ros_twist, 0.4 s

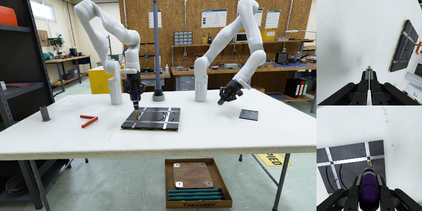R 442 -115 161, 1 0 -100, -27 -96 0, 31. L 359 390 89, 0 -60 -80, 13 -79 60, 1. Camera 1373 41 430, -94 -3 -33, -2 100 -4

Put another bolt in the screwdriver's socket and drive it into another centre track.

right_twist: {linear: {x: 0.000, y: 0.000, z: 0.000}, angular: {x: 0.00, y: 0.00, z: 0.00}}
right_gripper: {position: 0.021}
left_twist: {linear: {x: -0.001, y: -0.095, z: -0.001}, angular: {x: -0.42, y: -0.73, z: -0.77}}
left_gripper: {position: 0.000}
